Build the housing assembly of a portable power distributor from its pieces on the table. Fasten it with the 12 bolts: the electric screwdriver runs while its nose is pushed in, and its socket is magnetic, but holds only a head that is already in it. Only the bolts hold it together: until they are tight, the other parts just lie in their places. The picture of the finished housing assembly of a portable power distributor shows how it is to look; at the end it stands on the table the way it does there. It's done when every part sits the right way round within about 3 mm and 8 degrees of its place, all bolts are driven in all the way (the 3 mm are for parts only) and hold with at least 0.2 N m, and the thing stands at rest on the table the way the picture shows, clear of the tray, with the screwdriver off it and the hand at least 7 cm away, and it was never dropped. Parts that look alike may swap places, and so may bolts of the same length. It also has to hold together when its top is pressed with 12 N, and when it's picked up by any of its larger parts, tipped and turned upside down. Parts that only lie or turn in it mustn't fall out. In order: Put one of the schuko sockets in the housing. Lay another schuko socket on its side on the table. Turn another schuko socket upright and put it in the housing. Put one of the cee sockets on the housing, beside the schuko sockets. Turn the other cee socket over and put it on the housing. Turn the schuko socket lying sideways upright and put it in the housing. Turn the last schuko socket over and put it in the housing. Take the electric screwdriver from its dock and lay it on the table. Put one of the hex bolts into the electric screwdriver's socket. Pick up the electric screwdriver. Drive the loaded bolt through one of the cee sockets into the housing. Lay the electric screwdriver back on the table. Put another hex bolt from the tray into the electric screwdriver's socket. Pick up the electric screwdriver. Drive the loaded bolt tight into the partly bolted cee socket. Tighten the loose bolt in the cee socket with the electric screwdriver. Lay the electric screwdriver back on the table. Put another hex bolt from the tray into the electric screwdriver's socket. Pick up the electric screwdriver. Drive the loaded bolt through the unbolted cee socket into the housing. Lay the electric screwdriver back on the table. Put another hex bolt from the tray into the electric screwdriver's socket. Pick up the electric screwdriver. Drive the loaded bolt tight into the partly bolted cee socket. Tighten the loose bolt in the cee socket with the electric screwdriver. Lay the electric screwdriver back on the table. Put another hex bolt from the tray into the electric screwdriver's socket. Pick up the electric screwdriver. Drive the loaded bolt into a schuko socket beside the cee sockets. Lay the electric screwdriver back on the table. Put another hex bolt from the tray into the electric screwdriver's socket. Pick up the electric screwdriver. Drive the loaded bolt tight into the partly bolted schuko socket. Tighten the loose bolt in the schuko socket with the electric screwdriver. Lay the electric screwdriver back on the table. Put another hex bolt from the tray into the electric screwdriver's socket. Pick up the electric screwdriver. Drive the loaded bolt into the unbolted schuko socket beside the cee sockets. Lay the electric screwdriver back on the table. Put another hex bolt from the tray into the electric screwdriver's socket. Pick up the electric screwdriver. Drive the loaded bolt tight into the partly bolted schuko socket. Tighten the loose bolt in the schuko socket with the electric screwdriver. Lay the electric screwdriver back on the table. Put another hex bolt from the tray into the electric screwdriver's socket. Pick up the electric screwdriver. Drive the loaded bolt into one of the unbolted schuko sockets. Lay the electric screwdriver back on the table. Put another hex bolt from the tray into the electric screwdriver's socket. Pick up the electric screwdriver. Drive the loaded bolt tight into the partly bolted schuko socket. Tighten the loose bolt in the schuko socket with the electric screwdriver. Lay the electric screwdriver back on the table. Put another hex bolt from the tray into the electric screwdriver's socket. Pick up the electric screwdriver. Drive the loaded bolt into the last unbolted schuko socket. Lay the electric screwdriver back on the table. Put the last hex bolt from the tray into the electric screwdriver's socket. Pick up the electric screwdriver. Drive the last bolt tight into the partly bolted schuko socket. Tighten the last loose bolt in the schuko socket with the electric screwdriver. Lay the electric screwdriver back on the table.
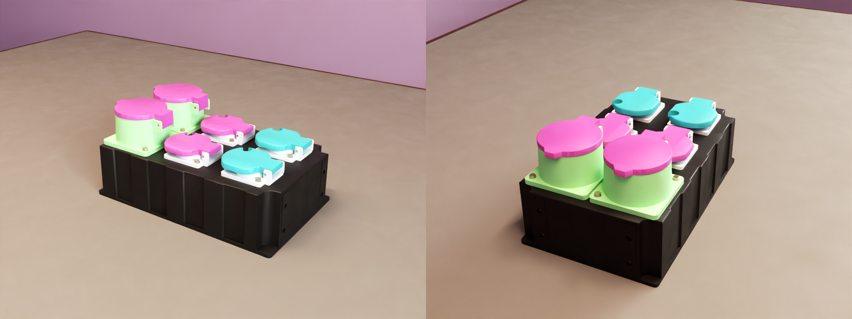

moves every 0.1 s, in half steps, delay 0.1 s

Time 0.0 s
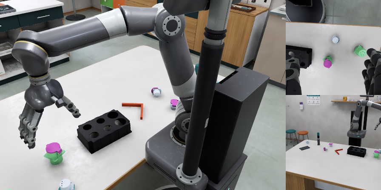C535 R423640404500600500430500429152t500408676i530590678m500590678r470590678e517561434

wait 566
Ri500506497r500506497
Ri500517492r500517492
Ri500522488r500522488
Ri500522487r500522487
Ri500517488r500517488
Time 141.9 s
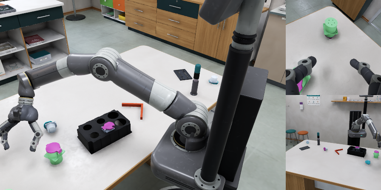C535 R371692415497576435401489492084t500445676i530624657m500552678r470624657e465605442

R503500474500496500500 B494499580
R503500481 B493499581
R502498488 B493499580
B493499579
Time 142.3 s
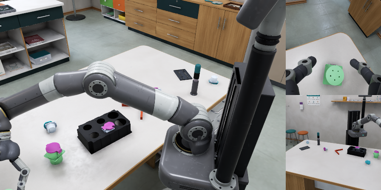C535 R383692363514576437407489466084t500445676i530624657m500552678r470624657e465605415

R499500504 B494500578
R498500509 B494500574
R496500515500502500500 B494500570
R492498519500504500500 B494500566
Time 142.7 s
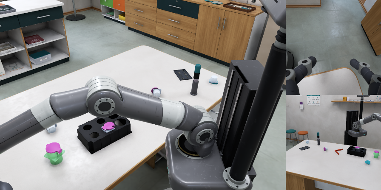C535 R400692329526576441415489448084t500445676i530624657m500552678r470624657e470605398

R488498524 B495500560
R484500528500504500500 B496500552
R477500533500506500500 B496500544
R475500536500508500500 B497500536
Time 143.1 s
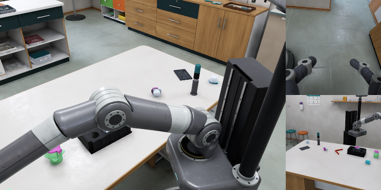C535 R416692306534576445424489437084t500445676i530624657m500552678r470624657e477605383

R472500539500508500500 B498500528
R469500540498508499500 B499500519
R467500543498508499500 B499500509
R467500546499508502500 B499500500
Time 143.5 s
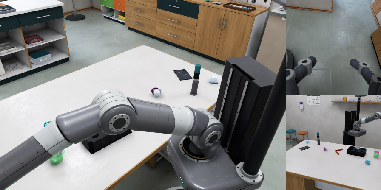C535 R419692304535576445424489436084t500445676i530624657m500552678r470624657e479605380

R467500548500508500500 B500500490
R469498547500508500500 B500500480
R466500550500508500500 B500500471
R470498548500508500500 B500500463
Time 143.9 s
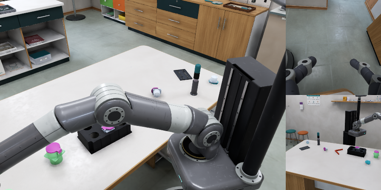C535 R408692319529576442418489443084t500445676i530624657m500552678r470624657e477605386

R474498546500508500500 B500500455
R478500545500508500500 B500500447
R481500544500508500500 B500500440
R484500541500506500500 B500500435
